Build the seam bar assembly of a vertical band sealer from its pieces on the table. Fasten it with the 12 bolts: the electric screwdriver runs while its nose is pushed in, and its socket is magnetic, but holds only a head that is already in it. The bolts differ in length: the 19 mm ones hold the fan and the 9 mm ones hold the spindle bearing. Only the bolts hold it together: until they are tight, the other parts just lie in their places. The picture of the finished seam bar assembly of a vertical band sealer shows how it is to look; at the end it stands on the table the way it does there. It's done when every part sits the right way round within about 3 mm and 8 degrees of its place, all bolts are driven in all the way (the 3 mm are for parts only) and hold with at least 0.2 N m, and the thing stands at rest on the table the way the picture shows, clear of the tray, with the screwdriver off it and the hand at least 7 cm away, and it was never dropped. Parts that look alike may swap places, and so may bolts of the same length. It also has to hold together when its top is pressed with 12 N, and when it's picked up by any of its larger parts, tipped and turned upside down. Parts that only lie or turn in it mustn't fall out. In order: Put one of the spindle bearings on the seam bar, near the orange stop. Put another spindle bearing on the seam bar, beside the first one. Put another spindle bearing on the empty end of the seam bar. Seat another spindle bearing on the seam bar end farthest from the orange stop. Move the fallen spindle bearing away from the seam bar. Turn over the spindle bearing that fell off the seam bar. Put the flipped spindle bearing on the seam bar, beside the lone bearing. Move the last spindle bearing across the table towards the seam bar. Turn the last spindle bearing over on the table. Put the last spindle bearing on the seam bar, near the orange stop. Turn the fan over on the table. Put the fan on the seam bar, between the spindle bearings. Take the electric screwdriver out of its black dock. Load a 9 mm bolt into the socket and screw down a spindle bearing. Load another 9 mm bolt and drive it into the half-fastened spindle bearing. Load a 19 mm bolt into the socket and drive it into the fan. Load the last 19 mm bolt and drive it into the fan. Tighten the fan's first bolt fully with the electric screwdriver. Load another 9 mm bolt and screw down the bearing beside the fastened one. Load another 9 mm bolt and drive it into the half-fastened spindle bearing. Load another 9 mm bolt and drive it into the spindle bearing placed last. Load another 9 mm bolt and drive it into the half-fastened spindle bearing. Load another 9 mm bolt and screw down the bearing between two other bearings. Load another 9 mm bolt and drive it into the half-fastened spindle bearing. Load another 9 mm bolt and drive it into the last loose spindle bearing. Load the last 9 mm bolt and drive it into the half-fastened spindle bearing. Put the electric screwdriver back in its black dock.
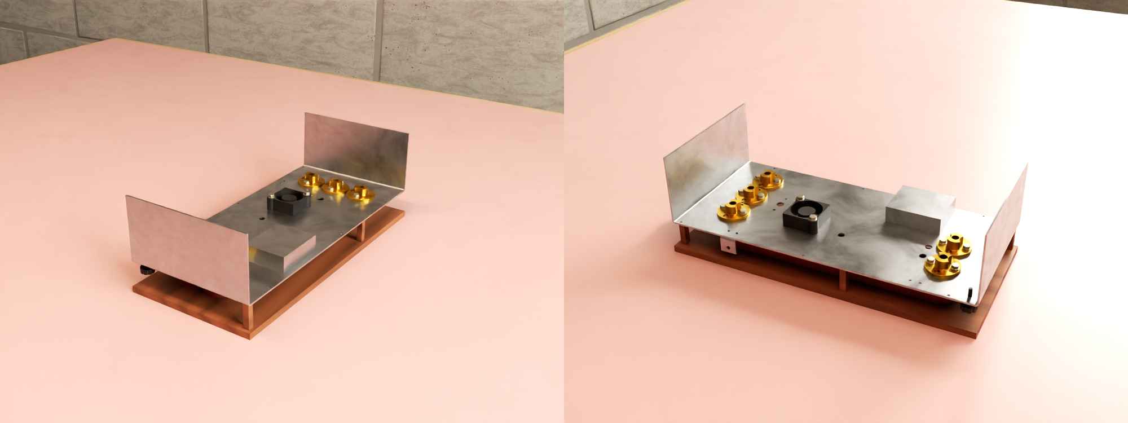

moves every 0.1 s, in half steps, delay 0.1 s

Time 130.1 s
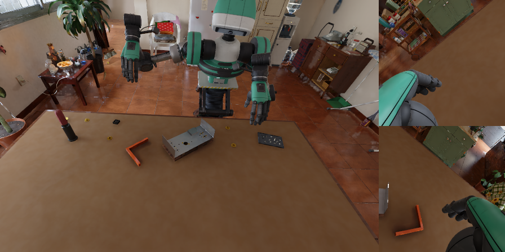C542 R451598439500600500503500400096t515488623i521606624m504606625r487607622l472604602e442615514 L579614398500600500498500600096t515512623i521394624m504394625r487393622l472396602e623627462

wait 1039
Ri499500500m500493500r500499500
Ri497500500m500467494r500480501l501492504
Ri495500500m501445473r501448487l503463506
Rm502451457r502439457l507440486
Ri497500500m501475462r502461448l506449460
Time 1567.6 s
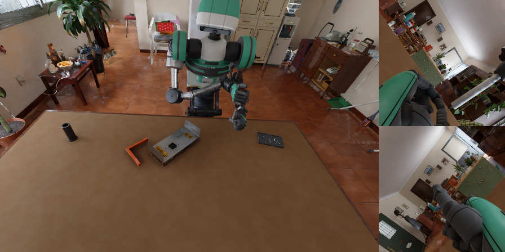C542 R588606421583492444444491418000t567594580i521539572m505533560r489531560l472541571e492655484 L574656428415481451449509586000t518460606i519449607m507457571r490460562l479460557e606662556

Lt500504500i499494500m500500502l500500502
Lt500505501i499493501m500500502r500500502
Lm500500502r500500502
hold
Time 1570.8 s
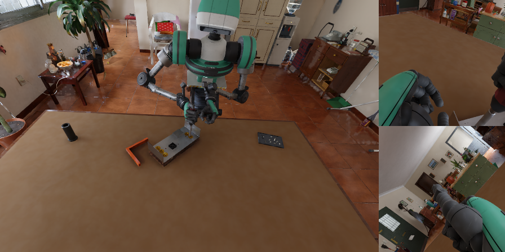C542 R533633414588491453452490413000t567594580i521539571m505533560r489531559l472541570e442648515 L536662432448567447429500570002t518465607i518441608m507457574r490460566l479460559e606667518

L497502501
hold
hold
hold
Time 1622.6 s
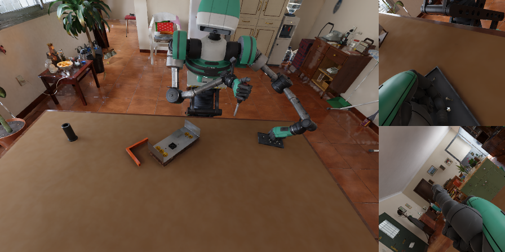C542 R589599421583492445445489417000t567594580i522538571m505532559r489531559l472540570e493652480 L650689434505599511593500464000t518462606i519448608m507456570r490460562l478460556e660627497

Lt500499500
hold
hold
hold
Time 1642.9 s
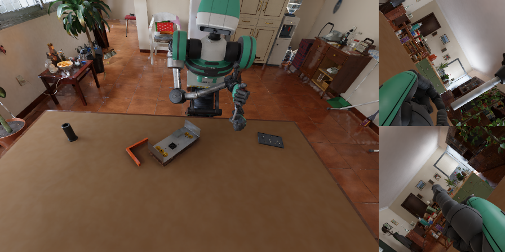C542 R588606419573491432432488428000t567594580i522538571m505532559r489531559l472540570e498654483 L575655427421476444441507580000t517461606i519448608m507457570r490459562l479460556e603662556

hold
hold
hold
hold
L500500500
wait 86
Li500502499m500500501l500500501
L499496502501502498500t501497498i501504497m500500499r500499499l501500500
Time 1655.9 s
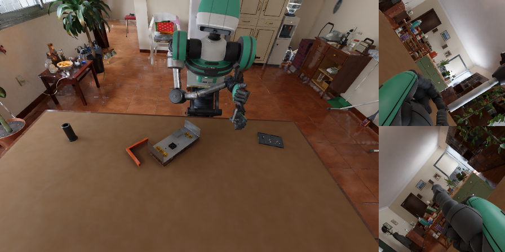C542 R588606419573491432432488428000t567593580i522538571m505532559r489531559l472540570e498654483 L575654427419479445443507582000t517461606i520448608m507456565r490458558l479459552e608662556

L500498500m500500503r500501502
Lt501499500i500502499r500501502
L500500500l501500501
L500504500m500500501r500500501
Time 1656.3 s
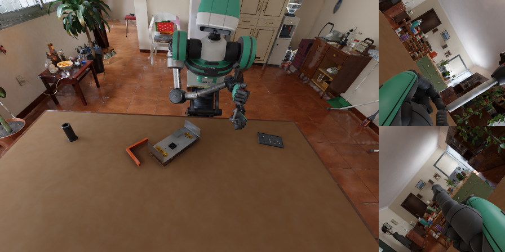C542 R588606419573492432432488428000t567593580i522538571m505532559r489531559l472540570e498654483 L575653427419479445443507582000t517461606i519448608m507456569r490459561l478460555e608662556

L500506500
L502510501i500501499m500500501r500500501l500501501
L502510501
L502510501
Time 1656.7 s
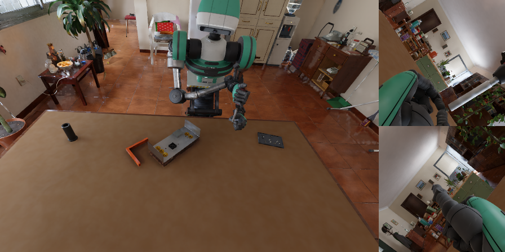C542 R588606419573491432432488428000t567593580i522538571m505532559r489531559l472540570e498654483 L575655427419479445443507582000t518462606i519448608m507456570r490459562l479460556e607662556

Lm499500501
hold
hold
hold
hold
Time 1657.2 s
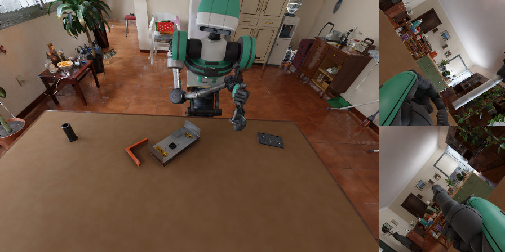C542 R588606419573491432432488428000t567593580i522538571m505532559r489531559l472540570e498654483 L575656427419479445443507582000t518461606i519448608m506457570r490459563l479461557e606662556

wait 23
Lt499499499
hold
hold
hold
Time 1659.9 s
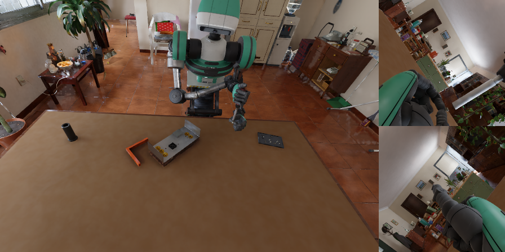C542 R588606419573491432432488428000t567593580i522538571m505532559r489531559l472540570e498654483 L575656427419479445443507582000t517461606i519448608m506457570r490459563l479461557e607662556

Lt500499500
hold
hold
hold
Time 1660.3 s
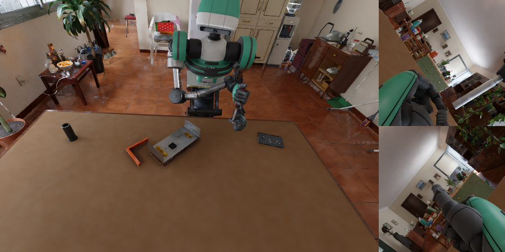C542 R588606419573491432432488428000t567593580i522538571m505532559r489531559l472540570e498654483 L575656427419479445443507582000t517461606i519448608m506457570r490459563l479461557e607662556

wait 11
R499480502
R499456502e513486484
R501428503e515466462 L499500502t501499499
R503414502e514446440
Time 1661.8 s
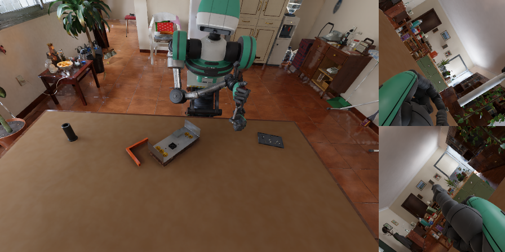C542 R587603419573491432432488428000t567593580i522538571m505532559r489531559l472540570e499653482 L575656427419479445443507582000t517461606i519448608m506457570r490459563l479461557e607662556

R519414503e520426427
R540424505e533412426 Lt500499500
R553442507e539416442
R550462507e535434461
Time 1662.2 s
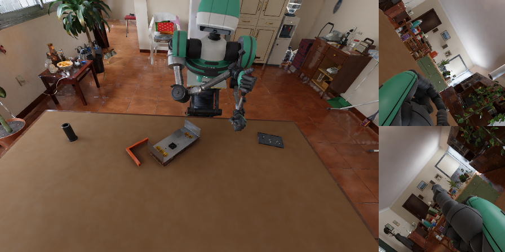C542 R591587419573491432432488428000t567593580i522538571m505532559r489531559l472540570e503640469 L575656427419479445443507582000t518461606i519448608m506457570r490459563l479461557e606662556

R533482505
hold
R500498500
hold
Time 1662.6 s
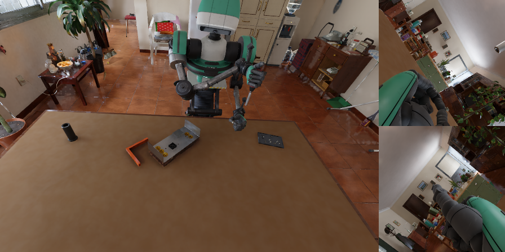C542 R599582420573491432431488428000t567593580i522538571m505532559r489531559l472540570e508631465 L575656427419479445443507582000t518461606i519448608m506457570r490459563l479461557e606662556

hold
hold
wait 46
R494506501e487494494
R484524499500498500500e466492487 L500500500498500499500
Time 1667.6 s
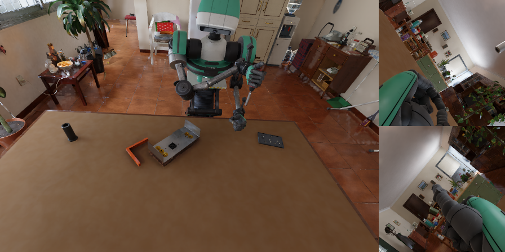C542 R598582420573491432432488428000t567593580i522538571m505532559r489531559l472540570e508631465 L575656427419479445443507582000t518461606i519448608m506457570r490459563l479461557e606662556

R472546498502496501500 L500500500499500497500
R462564496502494501500 L498500499498500496500
R462568499502492501500
R467562500500494500500 L500498500499500497500
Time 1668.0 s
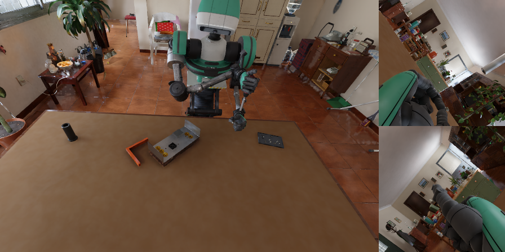C542 R593592420575492434434488426000t567593580i522538571m505532559r489531559l472540570e500634464 L575656427419480445443509582000t518461606i519448608m506457570r490459563l479461557e606662556

R476548501500496500500 L500498500499500497500
R488536499
R496526499
R500522500
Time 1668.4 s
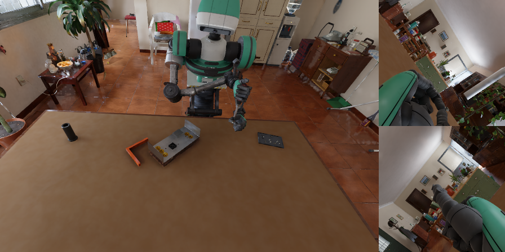C542 R589601420577491436436489424000t567593580i522538571m505532559r489531559l472540570e491639467 L575656427419481445443510581000t518461606i519448608m506457570r490459563l479461557e607662556

R502518501e494500501
R502516501
R500508500
R500506500
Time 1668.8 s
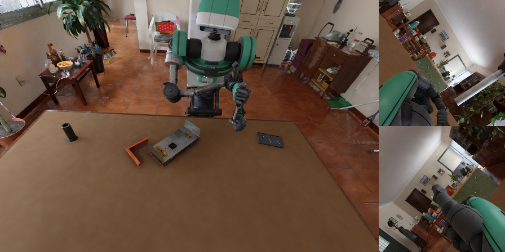C542 R589605420577491436436489424000t567593580i522538571m505532559r489531559l472540570e489640468 L575656427419481445443510581000t518461606i519448608m506457570r490459563l479461557e606662556

R500502500
hold
hold
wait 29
Li500501500
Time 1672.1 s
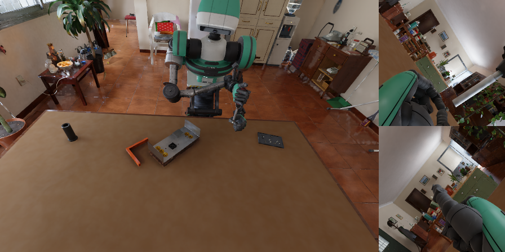C542 R589606420577491436436489424000t567593580i522538571m505532559r489531559l472540570e489640468 L575656427419481445443510581000t518461606i519448608m506457570r490459563l479461557e606662556

hold
hold
hold
hold
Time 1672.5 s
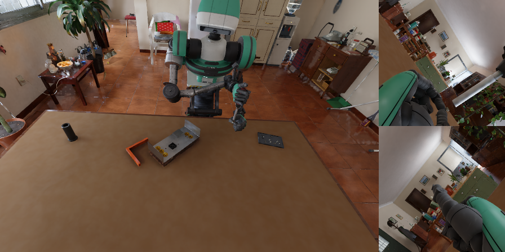C542 R589606420577491436436489424000t567593580i522538571m505532559r489531559l472540570e489640468 L575656427419481445443510581000t518461606i519448608m506457570r490459563l479461557e606662556

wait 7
Li500502499
hold
hold
hold
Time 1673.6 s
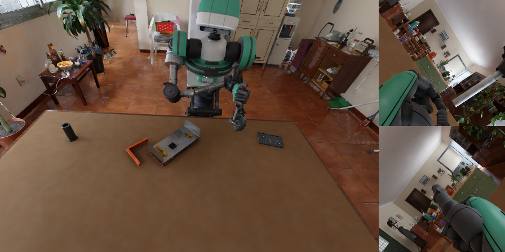C542 R589606420577491436436489424000t567593580i522538571m505532559r489531559l472540570e489640468 L575656427419481445443510581000t518461606i519448608m506457570r490459563l479461557e606662556

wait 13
L502498501t500498499
L503496502t500496498i501504497m500500499r500500499l500499499
L505496503t500495498i501505497m500500497r500500497l501499498
L505494503l501499498
L502492504m500500497r500500497l500499498
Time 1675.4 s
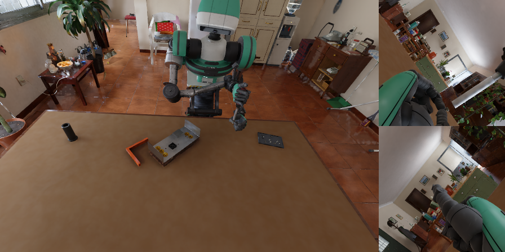C542 R589606420577491436436489424000t567593580i522538571m505532559r489531559l472540570e489640468 L575656427419481445443510581000t517461606i519448608m506457569r490459561l479460556e607662556

L499492502t500495497m500500497r500499497l500500498
Lm500500497l500500498
L498494499m500500497r500499498l500499498
L500494500m500499498r500499498
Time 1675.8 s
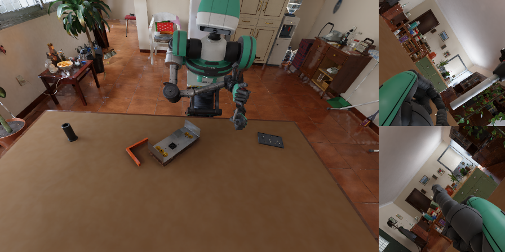C542 R589606420577491436436489424000t567593580i522538571m505532559r489531559l472540570e489640468 L576655428419481445443510581000t517461606i519448608m506456566r490459558l479460553e608661557

L500494500l500499499
L500494500m500499499
Lr499499499
hold
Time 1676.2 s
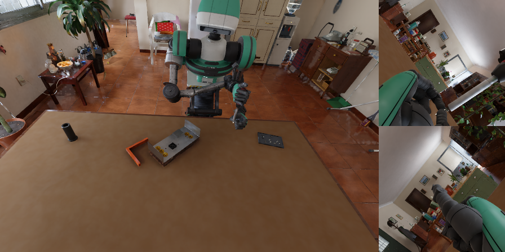C542 R589606420577491436436489424000t567593580i522538571m505532559r489531559l472540570e489640468 L576654427419481445443510581000t517461606i519448608m506455563r490458556l478458551e608661556

L500500500498494499500
L500498500498486499500
L498498499500488500500
hold
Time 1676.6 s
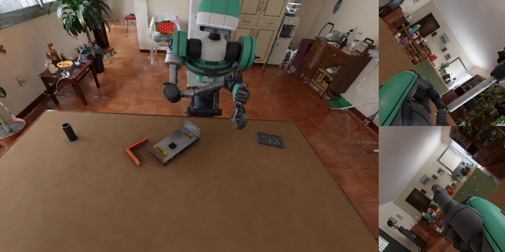C542 R589606420577491436436489424000t567593580i522538571m505532559r489531559l472540570e489640468 L576653427421481442440510579000t517461606i519448608m506455563r489457556l478458551e604661557

L500500500500506500500
R500500500 L502500501499514502500
L501500503500518500500
L501498503500518500500
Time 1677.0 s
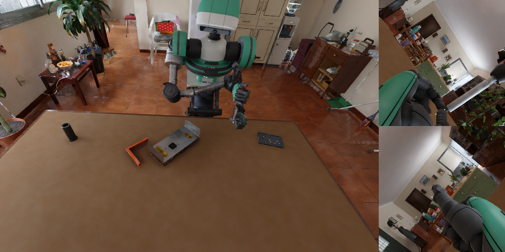C542 R589606420577491436436488424000t567593580i522538571m505532559r489531559l472540570e489640468 L575653427421481442440510579000t517461606i519448608m506455563r489457556l478458551e606662557

L502498504500514500500
L503496502500506500500
L499498502500494500500
L497498501500486500500
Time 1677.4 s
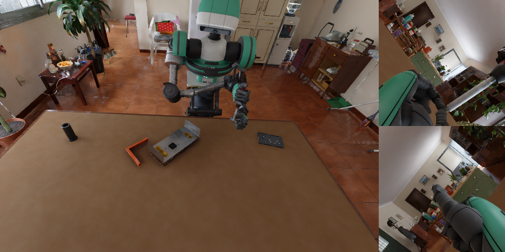C542 R589606420577491436436489424000t567594580i522538571m505532559r489531559l472540570e489640468 L576653428415481451449510585000t517461606i519448608m506455563r489457556l478458551e614661555

L497498501500488500500
L498498499t501496498
hold
hold
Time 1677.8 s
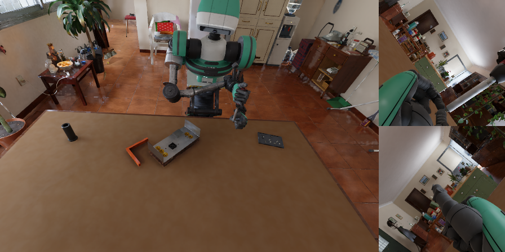C542 R588606420577491436436489424000t567594580i522538571m505532559r489531559l472540570e489640468 L575653428418481445443510582000t517461606i519448608m506455563r489457556l478458551e608661557

hold
hold
hold
hold
